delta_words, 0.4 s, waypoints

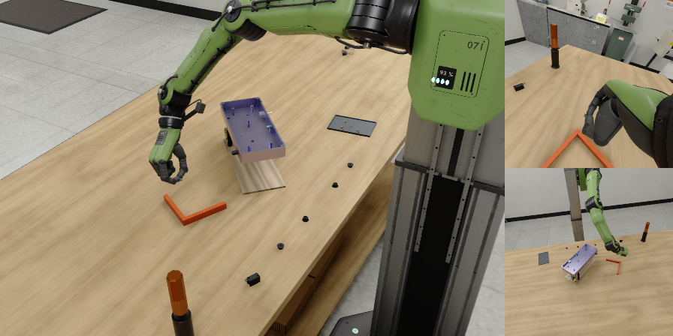R -219 805 1077, 27 95 -17, -58 2 -81, 0, tips 18 39 106, 20 51 108, 7 44 66, -10 42 59. Base. Camera 937, -2 58 81, 100 4 0

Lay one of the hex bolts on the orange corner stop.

R right 18 down 62 away 17 tipaway 3 cw 14 tipleft 3t500503499i500498498m500500500r500499500 B500500500
